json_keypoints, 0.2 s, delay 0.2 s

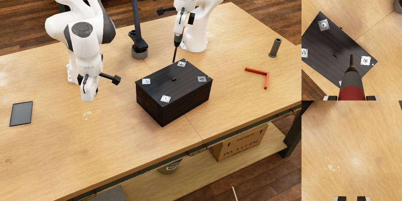R 469 -391 250, 0 0 -100, 87 -50 -1, 13. L 374 35 368, -7 -9 -99, -79 61 0, 36. Camera 1279 -528 998, -64 30 -71, 43 91 0
{"right": {"points": [469.9, -391.7, 370.4, 455.1, -382.9, 250.5, 483.8, -399.4, 250.4]}, "left": {"points": [381.9, 45.8, 487.4, 351.7, 51.6, 368.1, 395.7, 17.7, 368.3]}}

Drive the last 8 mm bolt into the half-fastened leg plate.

{"right": {"points": [470.4, -391.4, 370.2, 455.6, -382.9, 250.2, 484.3, -399.3, 250.1]}, "left": {"points": [342.8, 70.4, 466.3, 332.3, 71.9, 346.3, 349.8, 61.6, 346.4]}}
